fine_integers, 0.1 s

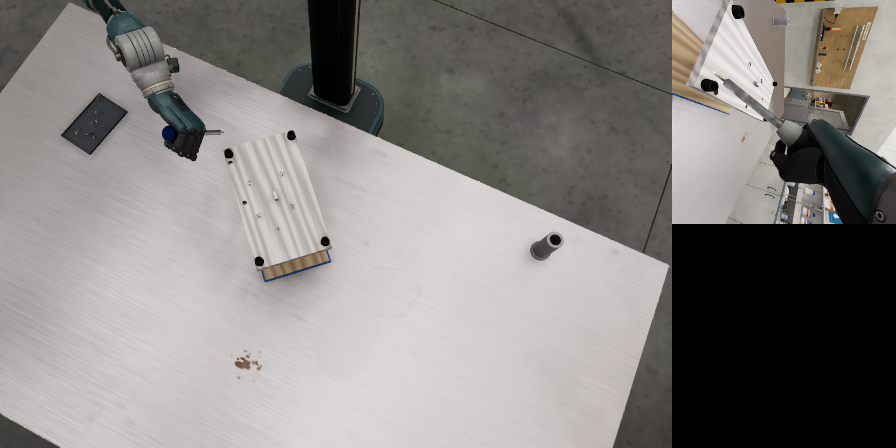R 612 6 287, 79 12 -60, -13 99 3, 0, tips 35 64 102, 20 38 68, 5 37 68, -10 32 63, -22 31 61. Base. Camera 885 477 1310, -28 -13 -95, -44 90 1
61194,607,28710,-1301,22097,1018,0,3521,6381,10239,2029,3766,6832,543,3652,6816,-966,3219,6345,-2185,3087,6081,0,0,0

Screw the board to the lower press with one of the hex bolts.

60489,5431,31437,-2158,20771,898,0,3451,6541,10140,2029,4366,5632,583,4258,5723,-1103,4125,5454,-2199,4181,4889,0,0,-1
